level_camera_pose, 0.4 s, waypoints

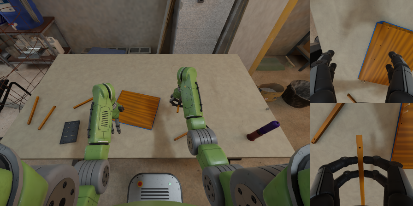R 154 690 455, 0 100 0, -97 0 25, 6, tips 18 -12 129, 18 10 130, -18 10 130, -18 -11 130. L -213 680 339, 0 100 0, 0 0 100, 126, tips 18 74 147, 18 -74 147, -18 -74 147, -18 74 147. Base. Head 0 56. Camera 1559, 0 83 56, 100 0 0
R538673364500600500403500525006t500500500i500500500m500500500r500500500 L447670335500600500500500600126t500500500i500500500m500500500r500500500 B500500500 E500500

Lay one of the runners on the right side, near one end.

R539673364500600500403500525000t500505498i500491495m500490494r500511495 B476563498
